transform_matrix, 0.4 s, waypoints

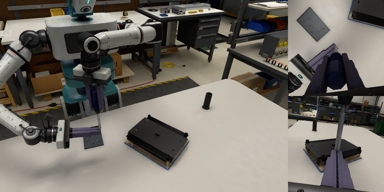R 439 -63 155, 17 97 -15, 99 -17 0, 1. L 440 -53 295, 1 0 -100, 64 77 0, 29. Base. Camera 1091 -165 782, -74 37 -57, 43 90 2
right matrix: 0.027 0.985 0.169 0.439 0.146 -0.171 0.974 -0.063 0.989 -0.002 -0.149 0.155; gripper: 0.001
left matrix: -0.768 0.640 0.009 0.440 0.640 0.768 -0.005 -0.053 -0.010 0.002 -1.000 0.295; gripper: 0.029
base: 0.000 0.000 0.000

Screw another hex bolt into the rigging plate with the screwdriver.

right matrix: 0.027 0.985 0.168 0.438 0.141 -0.171 0.975 -0.064 0.990 -0.002 -0.144 0.156; gripper: 0.000
left matrix: 0.008 1.000 0.004 0.440 1.000 -0.008 -0.010 -0.053 -0.010 0.004 -1.000 0.295; gripper: 0.000
